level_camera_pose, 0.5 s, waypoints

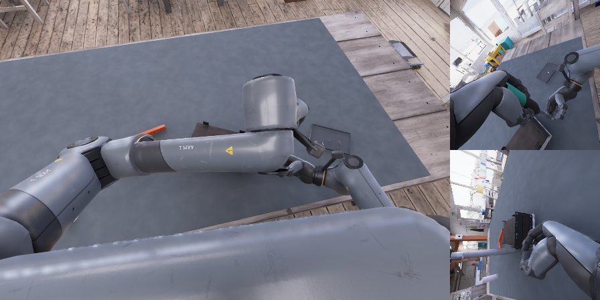R 140 611 252, -98 -10 -19, -21 60 77, 0, tips 18 39 107, 24 50 109, 6 44 67, -13 42 59. L 141 427 262, 1 100 -1, -62 0 -79, 25, tips 17 -26 123, 25 -68 125, 6 -68 124, -14 -61 121. Base. Camera 690, 0 89 46, 100 0 0
R535653313402490481479560577000t500500500i500500500m500500500r500500500 L535607315501600499438500421025t500500500i500500500m500500500r500500500 B500500500

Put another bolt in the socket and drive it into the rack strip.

Rt501504498i500497498 L536609314501600499438500421010t506461483i498524491m500516493
